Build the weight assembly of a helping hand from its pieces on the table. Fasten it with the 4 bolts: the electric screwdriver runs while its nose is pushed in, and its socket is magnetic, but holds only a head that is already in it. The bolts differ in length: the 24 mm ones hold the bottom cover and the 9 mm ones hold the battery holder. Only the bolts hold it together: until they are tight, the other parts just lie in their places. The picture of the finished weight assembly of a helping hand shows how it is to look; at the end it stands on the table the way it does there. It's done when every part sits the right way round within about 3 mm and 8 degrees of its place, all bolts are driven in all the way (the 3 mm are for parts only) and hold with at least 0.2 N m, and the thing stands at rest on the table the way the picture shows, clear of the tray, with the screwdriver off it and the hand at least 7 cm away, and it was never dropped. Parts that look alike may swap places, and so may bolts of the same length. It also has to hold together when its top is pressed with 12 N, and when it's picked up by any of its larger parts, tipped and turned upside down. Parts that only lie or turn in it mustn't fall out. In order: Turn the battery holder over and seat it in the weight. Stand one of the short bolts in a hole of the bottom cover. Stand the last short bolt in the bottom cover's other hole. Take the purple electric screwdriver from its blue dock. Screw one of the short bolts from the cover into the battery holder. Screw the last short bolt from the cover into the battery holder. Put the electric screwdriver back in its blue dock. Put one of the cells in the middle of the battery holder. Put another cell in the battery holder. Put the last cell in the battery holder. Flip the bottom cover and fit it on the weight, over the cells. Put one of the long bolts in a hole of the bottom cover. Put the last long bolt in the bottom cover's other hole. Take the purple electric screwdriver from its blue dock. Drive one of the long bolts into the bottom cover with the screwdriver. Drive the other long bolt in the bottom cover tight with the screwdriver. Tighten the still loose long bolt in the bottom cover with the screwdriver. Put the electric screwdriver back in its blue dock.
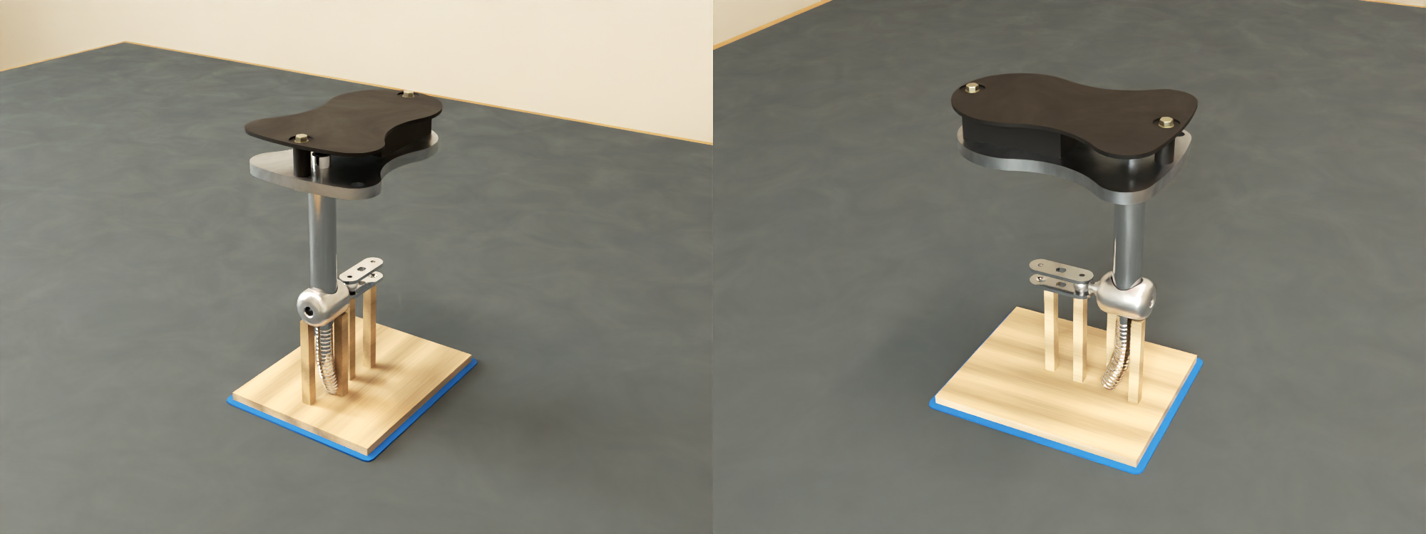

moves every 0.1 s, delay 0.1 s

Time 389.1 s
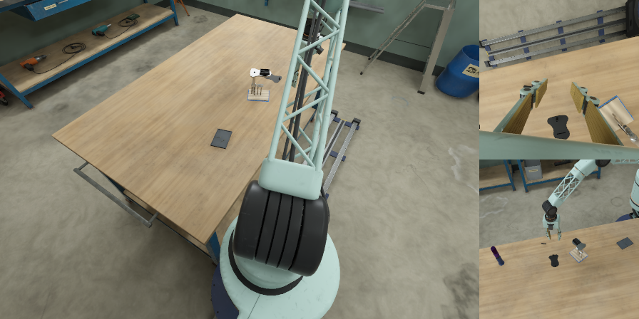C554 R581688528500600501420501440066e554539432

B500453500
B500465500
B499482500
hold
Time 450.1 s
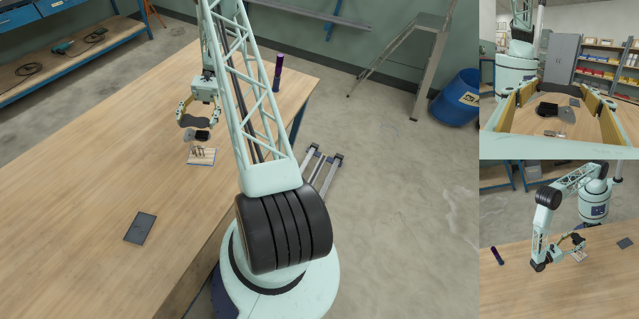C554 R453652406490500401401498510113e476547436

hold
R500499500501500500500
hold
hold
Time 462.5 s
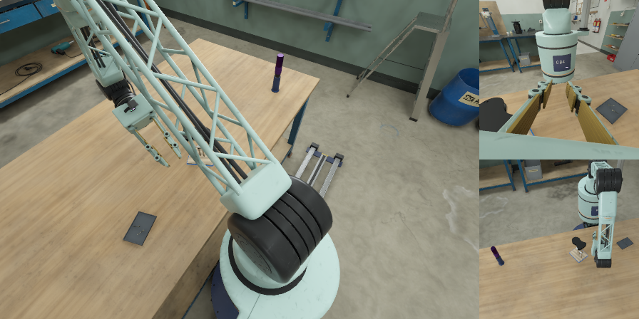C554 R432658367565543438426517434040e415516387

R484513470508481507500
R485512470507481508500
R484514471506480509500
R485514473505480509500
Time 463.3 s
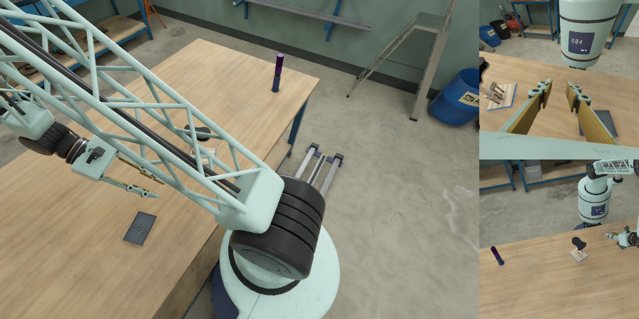C554 R420670344575565489472517406040e391505341

R484516472500477513500
R484517473498476513500
R486518474496475514500
R487520474494474514500
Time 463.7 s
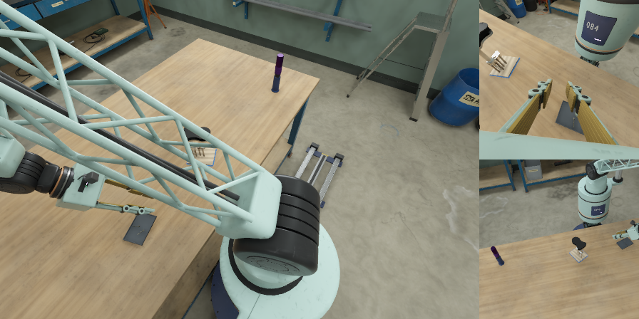C554 R413677332563576513503514401040e386499317

R488520475492473514500
R488522478489473514500
R489523480488473513500
R492521484488476511500
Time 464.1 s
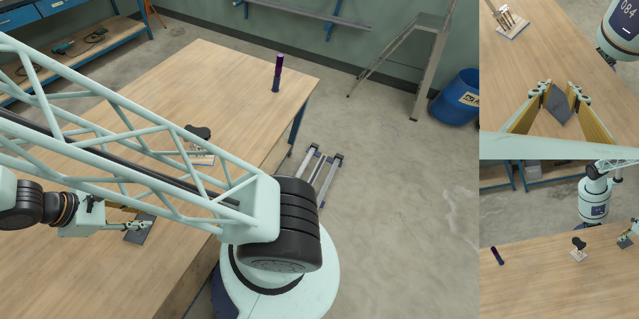C554 R408687322541588524540506409040e386496300

R495519488489481508500
R498512494492489505500
R500505498496496503500
hold
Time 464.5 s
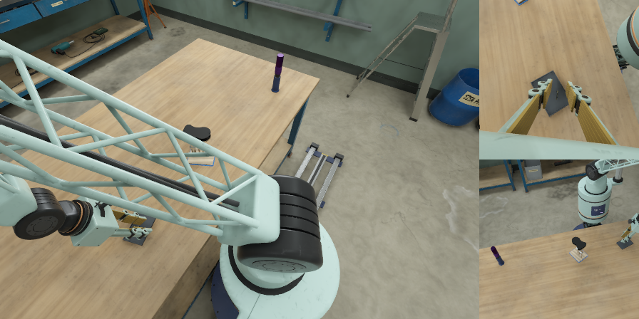C554 R406693317528593522560501420040e385497298

hold
hold
hold
hold
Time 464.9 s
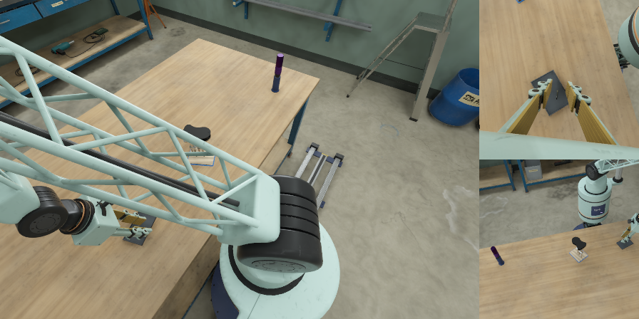C554 R406693317526594521561501420040e386496299

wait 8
R500501500
R499502500500500500470
R499504500500499500500
R499504500
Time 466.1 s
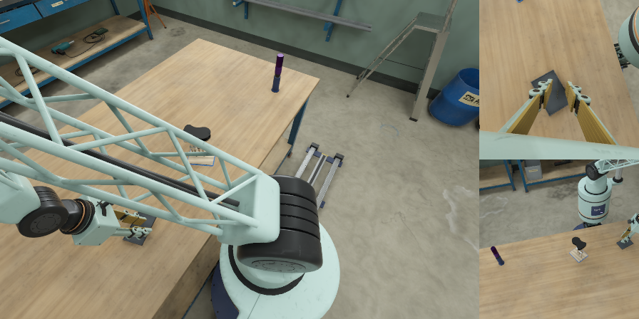C554 R406694317527594521561501420031e385497299

R499505500
R499505500
R500505500
R500504500
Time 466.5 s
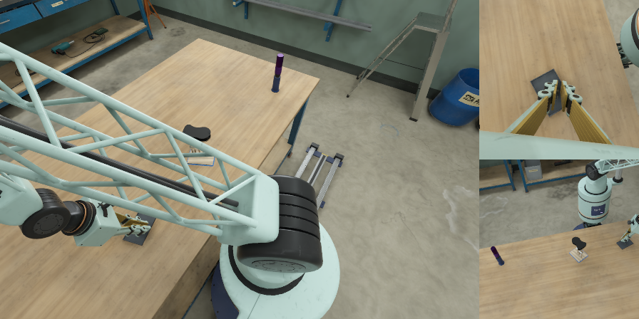C554 R406696317527594521561501421010e384499299

R500504500
R499504500
R499503500
R500502500
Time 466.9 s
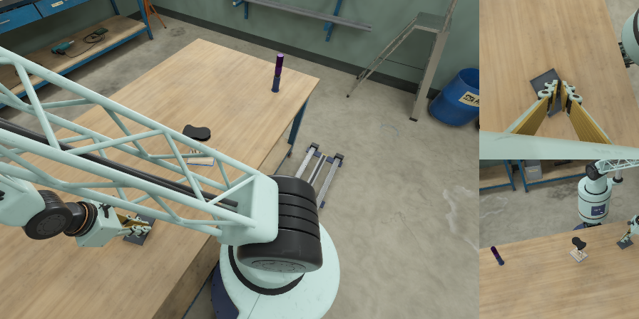C554 R406698317526594521561501421010e382501299

R500503500
hold
R500500500
hold
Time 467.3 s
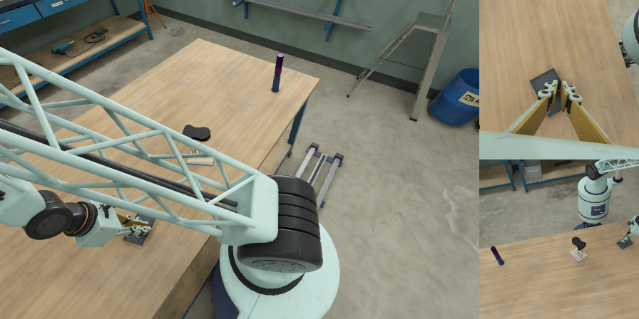C554 R405698317526594521561501421010e382501299

hold
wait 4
R500500501500500500495
R500500501500500500495
R500500500500500500490
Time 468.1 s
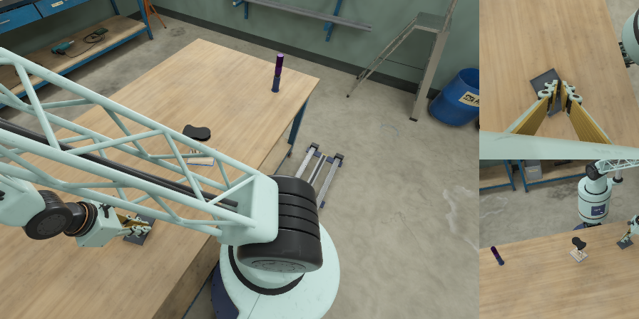C554 R406698318526594521561501421010e382501299

hold
hold
hold
hold
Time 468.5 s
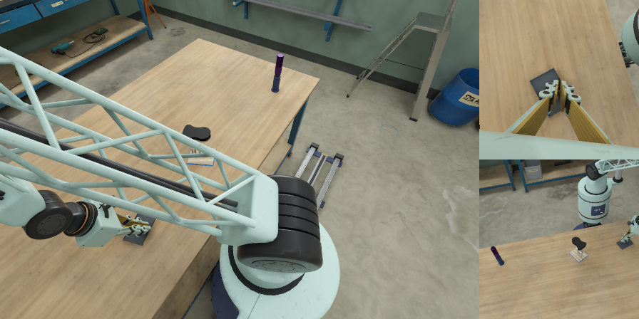C554 R406698318526594521561501421006e382501299

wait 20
R499497500
R499492501500501500500
R501485502502504498500
R502481503504509496500
R502477503506515494500
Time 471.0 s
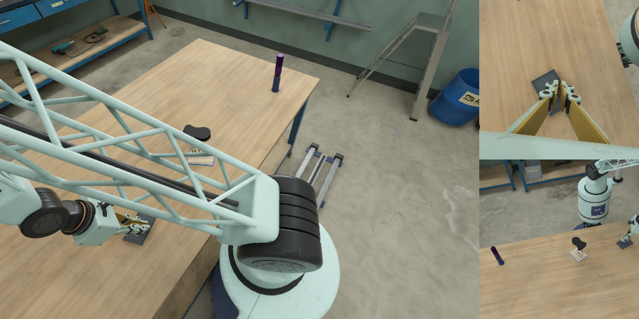C554 R405694318527594521559501420006e384498299

R503476504507520491500
R506474506507524489500
R508473509507528487500
R511474513506529485500
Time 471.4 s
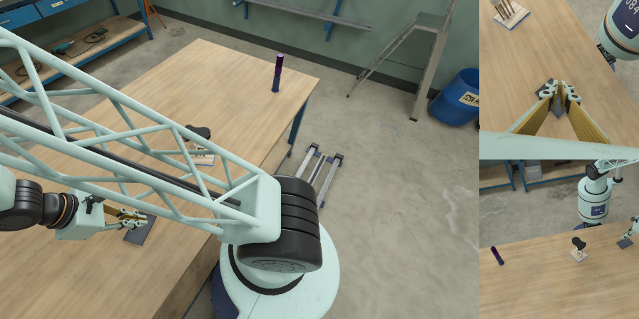C554 R407684320542589521536505407006e388493300

R512476516505528485500
R513478518503527485500
R514478519502526486500
R515480521500525486500
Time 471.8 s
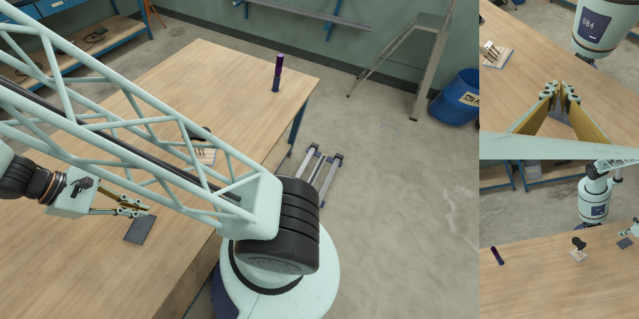C554 R412673326562578505498508400006e389495314

R517481521499524486500
R517483522498523487500
R518485523497523488500
R518486523496522489500
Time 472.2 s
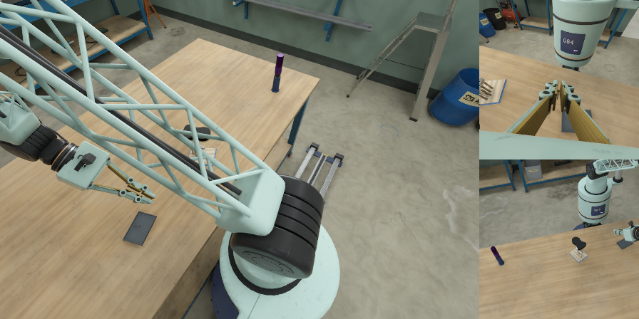C554 R418665335572566481466511407006e393498335

R518486524495522489500
R517487523494521490500
R517488523494521491500
R518489522493520492500
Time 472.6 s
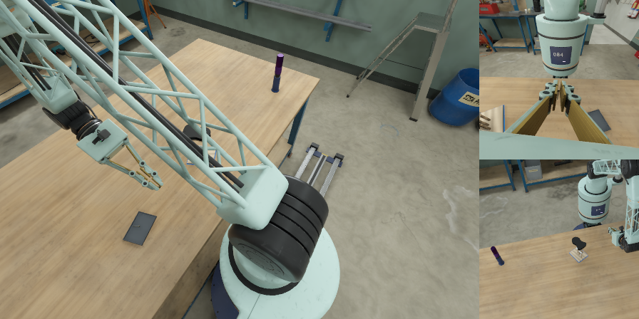C554 R425659344570555455440512421006e401503358

R518491524493519492500
R518491525492519493500
R518491526491520494500
R519491526491520495500
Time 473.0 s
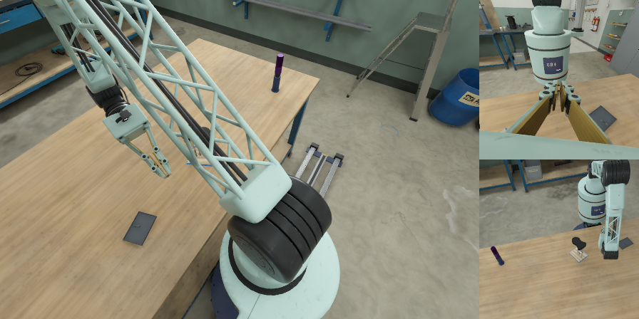C554 R432655354559543432421512440006e414509380

R519491526491519495500
R518492526491518496500
R518494526490518497500
R518494526490518498500
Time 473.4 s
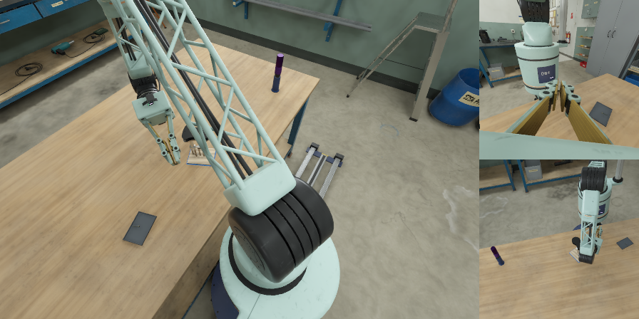C554 R440651364539532414408511462006e432516400

R519494526490519498500
R519494526490519499500
R519495526490518500500
R518496526490518501500
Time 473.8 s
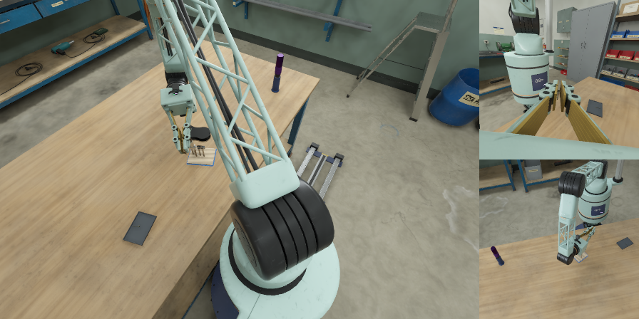C554 R447649375515519403401509487006e452523417

R517496526491518502500
R517497527491518502500
R518498526491518503500
R518499526490518504500
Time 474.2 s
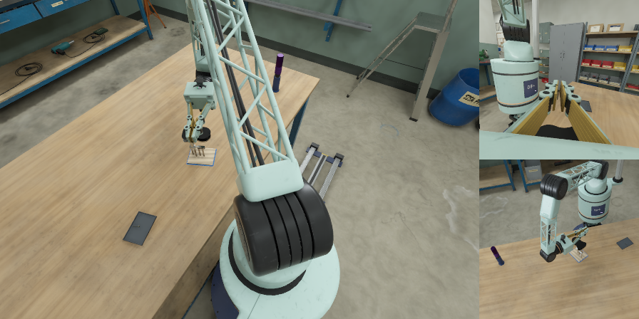C554 R453647385493509401401507508006e474531429

R518501526491519505500
R517503526491519505500
R517505525491518505500
R514509523492518506500
